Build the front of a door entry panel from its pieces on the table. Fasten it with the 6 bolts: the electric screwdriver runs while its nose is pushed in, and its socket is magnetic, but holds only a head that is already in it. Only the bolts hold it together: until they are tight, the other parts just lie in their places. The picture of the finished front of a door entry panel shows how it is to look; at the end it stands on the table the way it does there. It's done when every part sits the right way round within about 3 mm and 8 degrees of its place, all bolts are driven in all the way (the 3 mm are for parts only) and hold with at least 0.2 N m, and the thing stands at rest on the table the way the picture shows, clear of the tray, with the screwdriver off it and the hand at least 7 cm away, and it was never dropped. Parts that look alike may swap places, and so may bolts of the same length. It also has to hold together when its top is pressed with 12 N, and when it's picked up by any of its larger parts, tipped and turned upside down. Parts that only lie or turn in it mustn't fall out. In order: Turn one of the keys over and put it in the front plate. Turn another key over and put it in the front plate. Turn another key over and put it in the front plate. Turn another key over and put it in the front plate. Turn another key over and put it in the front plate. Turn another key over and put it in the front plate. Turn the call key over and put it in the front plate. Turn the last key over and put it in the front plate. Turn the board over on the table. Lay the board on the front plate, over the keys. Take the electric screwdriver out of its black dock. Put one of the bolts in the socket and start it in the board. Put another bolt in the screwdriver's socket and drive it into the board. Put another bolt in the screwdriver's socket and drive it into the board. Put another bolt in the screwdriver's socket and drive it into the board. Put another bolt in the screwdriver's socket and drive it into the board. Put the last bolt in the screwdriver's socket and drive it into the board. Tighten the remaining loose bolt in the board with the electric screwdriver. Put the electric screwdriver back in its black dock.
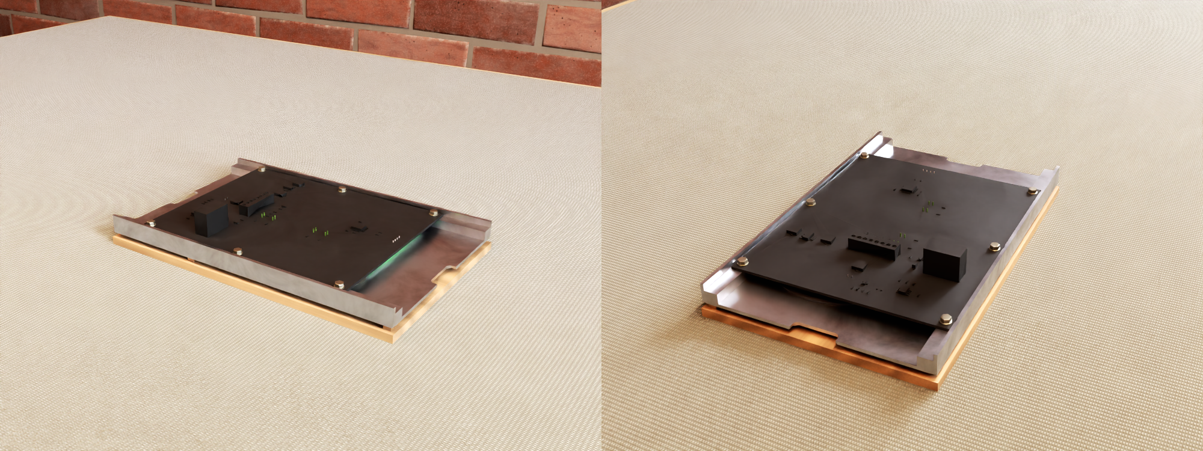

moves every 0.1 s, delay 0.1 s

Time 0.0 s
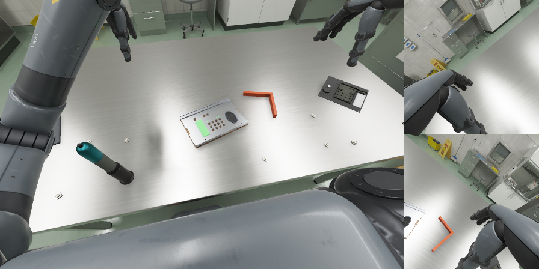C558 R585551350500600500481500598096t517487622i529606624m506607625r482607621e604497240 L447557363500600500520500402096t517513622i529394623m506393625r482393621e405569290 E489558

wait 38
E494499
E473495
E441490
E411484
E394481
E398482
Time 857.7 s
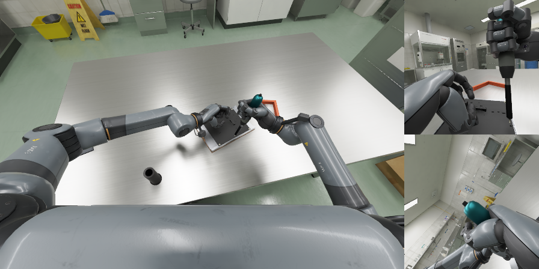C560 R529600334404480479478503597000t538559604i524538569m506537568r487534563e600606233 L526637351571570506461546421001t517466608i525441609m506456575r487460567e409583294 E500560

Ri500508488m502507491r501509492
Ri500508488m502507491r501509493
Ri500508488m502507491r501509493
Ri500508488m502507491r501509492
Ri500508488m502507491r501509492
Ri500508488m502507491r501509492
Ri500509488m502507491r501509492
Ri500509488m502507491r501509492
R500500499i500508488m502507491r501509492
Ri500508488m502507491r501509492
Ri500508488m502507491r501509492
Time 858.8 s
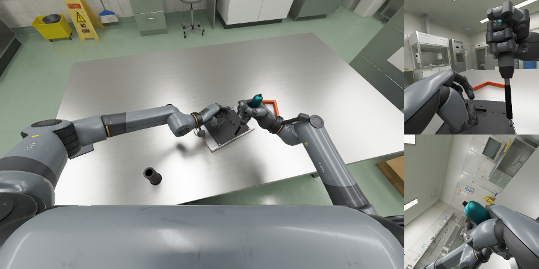C560 R529600334404480479478503597000t538559604i524538569m506537568r487534563e600606233 L526637351571570506461546421001t517466608i525441609m506456575r487460567e409582295 E500560

Ri500509488m502507491r501509493
Ri500509488m502507491r501509493
Ri500508488m502507491r501509492
Ri500508488m502507491r501509492
Ri500508488m502507491r501509492
Ri500509488m502507491r501509492
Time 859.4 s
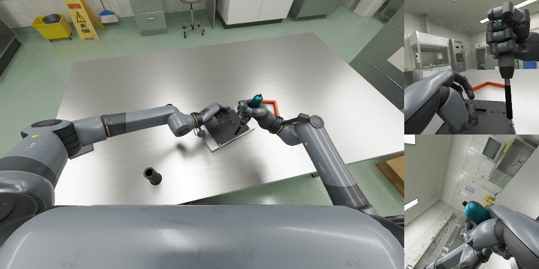C560 R529600334404480479478503597000t538559604i524538569m506537568r487534563e600606233 L526637351571570506461546421001t517466608i525441609m506456575r487460567e409582295 E500560

Ri500509488m502507491r501509492
Ri500508488m502507491r501509492
Ri500508488m502507491r501509492
Ri500508488m502507491r501509492
Ri500509488m502507491r501509492
Ri500509488m502507491r501509493
Ri500508488m502507490r501509493
Ri500508488m502507490r501509492
Ri500508488m502507490r501509492
Ri500509488m502507491r501509492
Ri500509488m502507491r501509492
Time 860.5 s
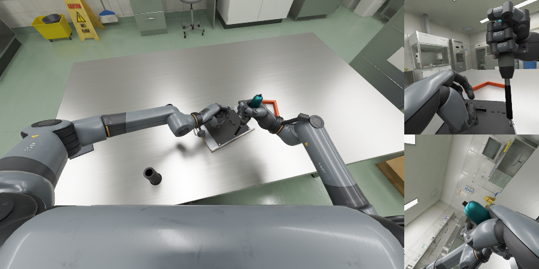C560 R529600334404480479478503597000t538559604i524538569m506537568r487534563e600606233 L526637351571570506461546421001t517466608i525441609m506456575r487460567e409582295 E500560

Ri500509488m502507491r501509492
Ri500508488m502507491r501509492
Ri500508488m502507491r501509493
Ri500509488m502507491r501509493
Ri500509488m502507491r501509493
Ri500508488m502507491r501509492
Ri500508488m502507491r501509492
Ri500508488m502507491r501509492
Ri500509488m502507491r501509492
Ri500509488m502507491r501509492
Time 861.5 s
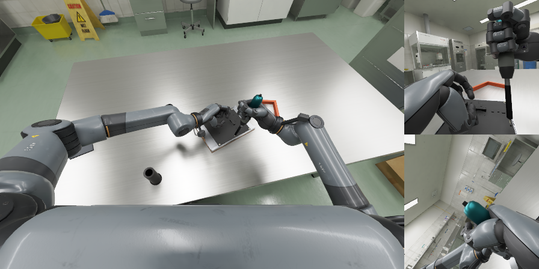C560 R529600334404480479478503597000t538559604i524538569m506537568r487534563e600606233 L526637351571570506461546421001t517466608i525441609m506456575r487460567e409582295 E500560

Ri500508488m502507491r501509492
Ri500508488m502507491r501509492
Ri500509488m502507491r501509492
R499500499i500509488m502507491r501509492
R498502498i500509488m502507491r501509492
R498503498i500508488m502507491r501509492
R500503499i500508488m502507491r501509492
R502502500i500509488m502507491r501509492
R502501500i500509488m502507491r501509493
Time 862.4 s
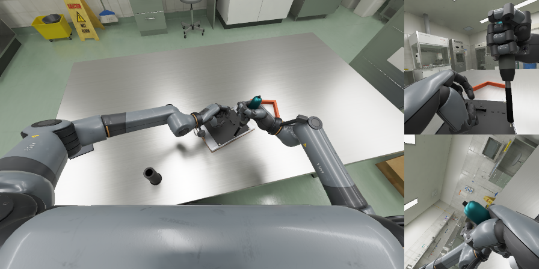C560 R529601334404480479478503597000t538559604i524538569m506537568r487534563e599606233 L526637351571570506461546421001t517466608i525441609m506456575r487460567e409582295 E500560

R501501500i500509488m502507491r501509493
R501501500i500508488m502507491r501509492
R501501500i500508488m502507491r501509492
R501500500i500508488m502507491r501509492
R497500498501500497500i500509488m502507491r501509492
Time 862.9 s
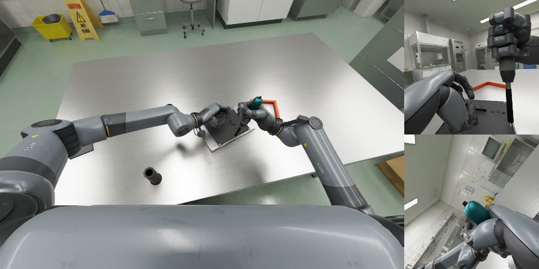C560 R530602334404480479478503597000t538559604i524538569m506537569r487534563e599606233 L526637351571570506461546421001t517466608i525441609m506456575r487460567e409582295 E500560

R490500496503500493500i500509488m502507491r501509492
R486501494504500491500i500509488m502507490r501509492
R486502494504500491500i500508488m502507490r501509492
R487502494503500491500i500508488m502507491r501509492
R489501495503500492500i500509488m502507491r501509492
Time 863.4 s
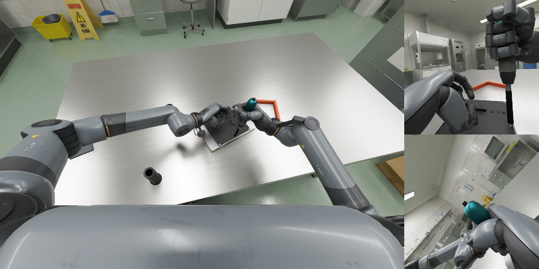C560 R523604331403495478478500597000t538559604i524538569m506537568r487534563e603604233 L526637351571570506461546421001t517466608i525441609m506456575r487460567e409582295 E500560

R493501496502500495500i500509488m502507491r501509492
R497500498i500509488m502507491r501509492
Ri500508488m502507491r501509492
Ri500509488m502507491r501509492
Ri500509488m502507491r501509492
Ri500509488m502507491r501509492
R500500497500495499500i500509488m502507491r501509493
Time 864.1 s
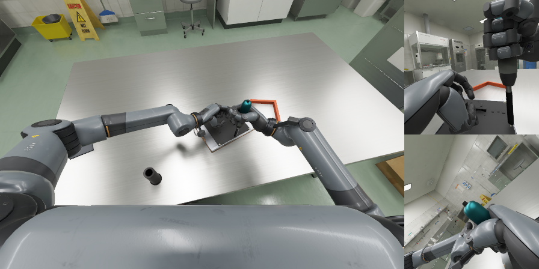C560 R521604330403499478478499597000t538559604i524538569m506537568r487534562e604603233 L526637351571570506461546421001t517466608i525441609m506456575r487460567e409582295 E500560

R501501495500487499500i500509488m502507491r501509493
R501501498499494500500i500508488m502507491r501509492
R500501504499508500500i500508488m502507491r501509492
R498501505500516500500i500508488m502507491r501509492e500498483
R497501505500518500500i500509488m502507491r501509492
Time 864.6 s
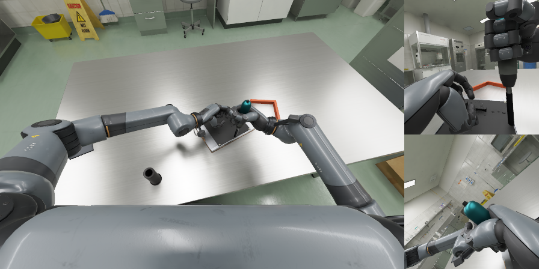C560 R522605330403499476476500597000t538559604i524538569m506537568r487534563e604603232 L526637350571570505461546421001t517466608i525441609m506456575r487460567e409582295 E500560

R499501502500508500500i500509488m502507491r501509492
R501501496500493500500i500509488m502507491r501509492
R502501494499484500500i500509488m502507491r501509492
R503501494499483501500i500509488m502507491r501509492
R502501498499493501500i500508488m502507491r501509492
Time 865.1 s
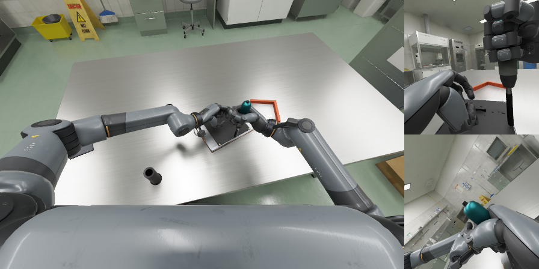C560 R522605329404500472472499596000t538559604i524538569m506537568r487534563e604603236 L526637351571570506461546421001t517466608i525441609m506456575r487460567e409583295 E500560

R499501503499507501500i500508488m502507491r501509492
R498500503500510500500i500509488m502507491r501509492
R499500501500506500500i500509488m502507491r501509493
Ri500509488m502507491r501509493
Ri500508488m502507491r501509492
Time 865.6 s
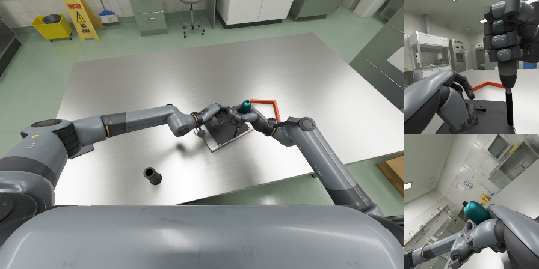C560 R521605330403500478478499597000t538559604i524538569m506537568r487534563e603603233 L526637351571570506461546421001t517466608i525441609m506456575r487460567e409582295 E500560

R500501500i500508488m502507491r501509492
Ri500508488m502507491r501509492
R500501500499500501500i500509488m502507491r501509492
R500503500i500509488m502507491r501509492
R500504500i500509488m502507491r501509492
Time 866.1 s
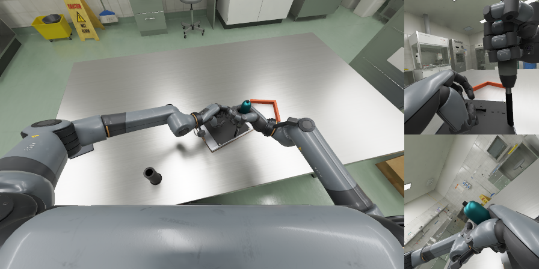C560 R522605330403499478478499597000t538559604i524538569m506537568r487534563e603603233 L526637351571570506461546421001t517466608i525441609m506456575r487460567e409582295 E500560

R500504500i500508488m502507491r501509492
R500504500499500502500i500508488m502507491r501509492
Ri500509488m502507491r501509492
R501503501i500509488m502507491r501509493
R500503501i500509488m502507491r501509493
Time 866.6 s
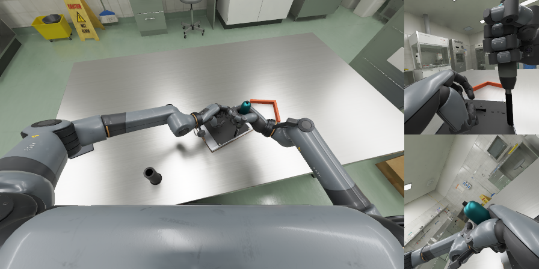C560 R522606331403499477477499597000t538559604i524538569m506537568r487534562e603604233 L526637351571570506461546421001t517466608i525441609m506456575r487460567e409583295 E500560

Ri500508488m502507491r501509493
Ri500508488m502507491r501509492
R501503500i500508488m502507491r501509492
Ri500509488m502507491r501509492
Ri500509488m502507491r501509492
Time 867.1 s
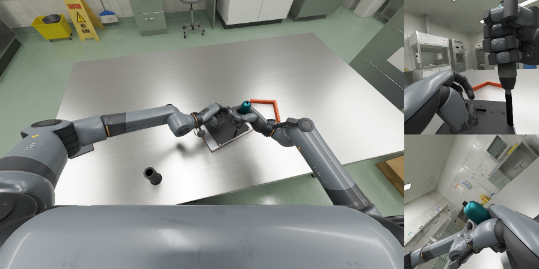C560 R522606331403499478478499597000t538559604i524538569m506537568r487534563e603604233 L526637351571570506461546421001t517466608i525441609m506456575r487460567e409582295 E500560

Ri500509488m502507491r501509492
Ri500508488m502507491r501509492
Ri500508488m502507491r501509493
Ri500509488m502507491r501509493
R500503501i500509488m502507491r501509493
